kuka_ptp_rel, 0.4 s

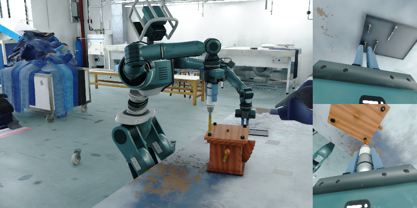R joints 128 58 -118 90 -70 94 -22, 472 -354 327, 1 1 -100, 77 -64 0, 31. L joints 80 34 -106 78 -94 68 141, 520 202 28, 0 0 -100, 100 10 0, 11. Torso joints 388. Base. Camera 816 -1626 623, -41 88 -24, 91 42 -2

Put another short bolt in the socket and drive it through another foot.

R: PTP_REL {A1 -0.61, A2 0.19, A3 -0.12, A4 0.33, A5 -0.37, A6 -0.70, A7 0.09}
R: GRIP(0.0)
L: PTP_REL {A1 -0.83, A2 -0.40, A3 -0.11, A4 -1.20, A5 -0.15, A6 -0.71, A7 -0.63}
